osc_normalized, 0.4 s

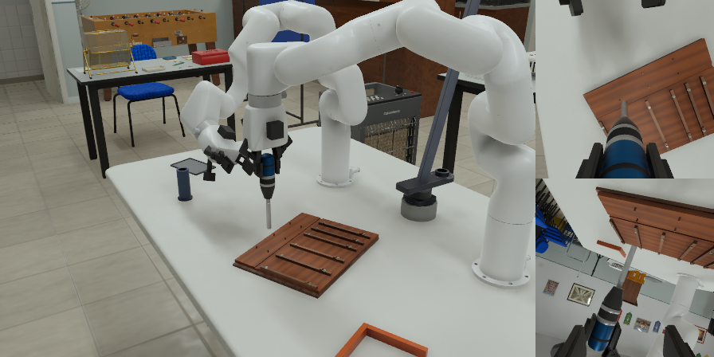R 486 -176 196, -10 94 -31, -91 -21 -35, 66. L 479 -30 245, -1 -2 -100, -100 0 1, 37. Camera 1018 978 688, -44 -81 -39, -88 48 -3

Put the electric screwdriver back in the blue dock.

[0.019, 0.138, 0.026, 0.035, 0.504, -0.176, -0.47, 0.000, 0.000, 0.000, 0.000, 0.000, 0.000, 0.38]
